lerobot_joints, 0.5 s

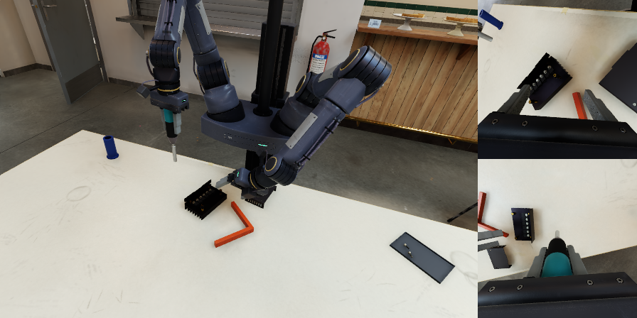R joints -21 17 -14 111 -19 56 29, 401 -196 1012, 0 0 -100, -18 -98 0, 33. L joints 10 56 12 101 20 38 3, 422 23 840, -20 -67 -72, -41 72 -56, 94. Torso joints 542. Base. Camera 1037 223 1420, -78 -24 -57, -33 94 6
{"right_j1.pos": -20.7, "right_j2.pos": 16.9, "right_j3.pos": -13.7, "right_j4.pos": 111.4, "right_j5.pos": -19.3, "right_j6.pos": 56.0, "right_j7.pos": 29.4, "right_grip.pos": 30, "left_j1.pos": 9.6, "left_j2.pos": 56.5, "left_j3.pos": 12.0, "left_j4.pos": 100.8, "left_j5.pos": 19.7, "left_j6.pos": 37.5, "left_j7.pos": 3.4, "left_grip.pos": 86, "t1.pos": 541.8, "forward.pos": 0.0, "left.pos": 0.0, "turn_left.pos": 0.0}

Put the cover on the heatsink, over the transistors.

{"right_j1.pos": -20.2, "right_j2.pos": 16.7, "right_j3.pos": -13.9, "right_j4.pos": 111.2, "right_j5.pos": -19.3, "right_j6.pos": 56.3, "right_j7.pos": 28.7, "right_grip.pos": 0, "left_j1.pos": 10.6, "left_j2.pos": 52.9, "left_j3.pos": 15.8, "left_j4.pos": 107.1, "left_j5.pos": 4.7, "left_j6.pos": 30.7, "left_j7.pos": -19.6, "left_grip.pos": 86, "t1.pos": 541.9, "forward.pos": 0.0, "left.pos": 0.1, "turn_left.pos": 0.0}
